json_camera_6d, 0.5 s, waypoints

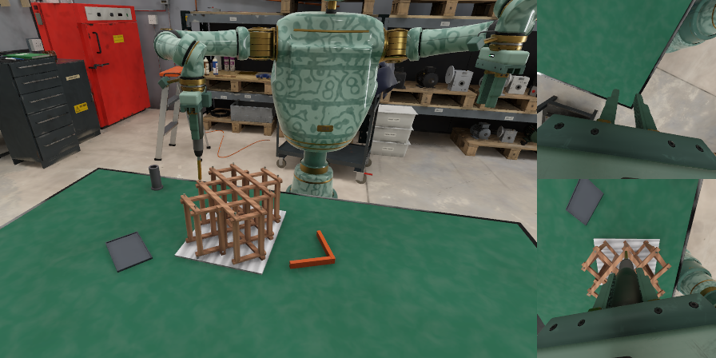R -203 -132 880, -2 88 47, 3 -47 88, 34. L 552 -198 783, -2 89 46, 3 -46 89, 26. Base. Camera 628, 2 -88 -47
{"right": {"position": [-0.203, -0.132, 0.880], "rotation": [-0.999, -0.031, 0.014, 0.027, -0.467, 0.884], "gripper": 0.034}, "left": {"position": [0.552, -0.198, 0.783], "rotation": [-0.999, -0.028, 0.020, 0.030, -0.464, 0.885], "gripper": 0.026}, "base": [0.000, 0.000, 0.000]}

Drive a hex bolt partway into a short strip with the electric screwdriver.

{"right": {"position": [-0.203, -0.133, 0.879], "rotation": [-0.999, -0.031, 0.013, 0.026, -0.468, 0.883], "gripper": 0.024}, "left": {"position": [0.552, -0.197, 0.783], "rotation": [-0.999, -0.028, 0.020, 0.030, -0.464, 0.885], "gripper": 0.026}, "base": [0.000, 0.000, 0.000]}
